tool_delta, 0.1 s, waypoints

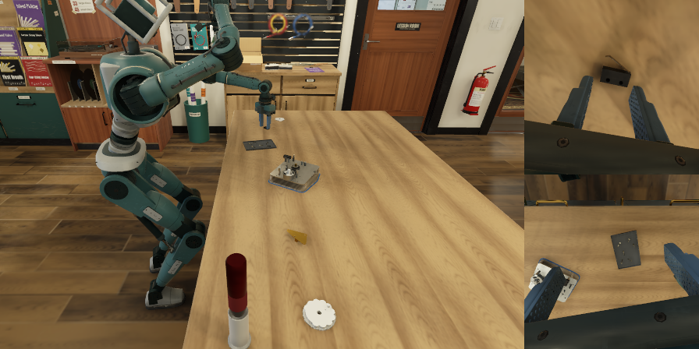R -157 217 1273, 0 100 0, -24 0 97, 110. L 22 582 1545, 0 100 0, 71 0 -71, 42. Base. Camera 605, 1 50 87, 100 -1 0

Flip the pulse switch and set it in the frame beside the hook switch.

L501501509500499499500 B500500500
